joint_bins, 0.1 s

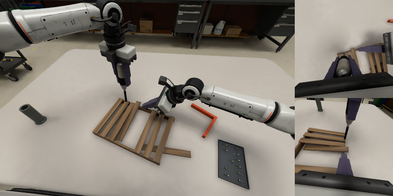R joints 67 29 -84 94 -103 43 -10, 510 59 41, 22 65 -72, 95 -31 1, 0. L joints 100 29 -95 79 -83 90 26, 545 159 160, 4 0 -100, -40 -92 -1, 36. Torso joints 298. Base. Head 6 48. Camera 148 9 505, 67 7 -74, 11 -99 0

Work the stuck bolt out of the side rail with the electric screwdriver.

128 128 128 128 128 128 128 0 128 128 128 128 128 128 128 1 128 128 128 128 128 128
